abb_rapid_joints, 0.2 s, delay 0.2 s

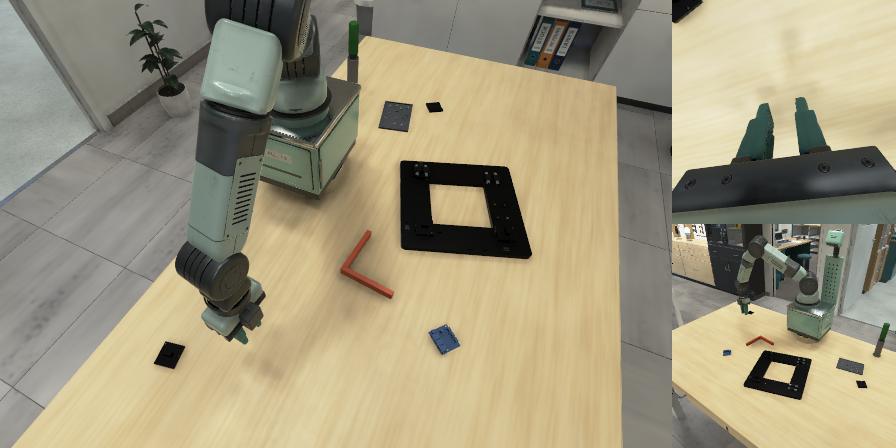R joints 60 51 -19 104 31 30 -93, 129 -491 94, 0 0 -100, 11 99 0, 28. Camera 394 -654 743, -26 55 -79, 91 42 -1
MoveAbsJ [60.1,51.1,-19.2,104.3,30.9,30.1,-93.5], vmax, fine, tool0;
g_MoveTo 27.6;

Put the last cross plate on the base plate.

MoveAbsJ [72.7,55.6,-17.6,94.8,26.8,33.9,-109.2], vmax, fine, tool0;
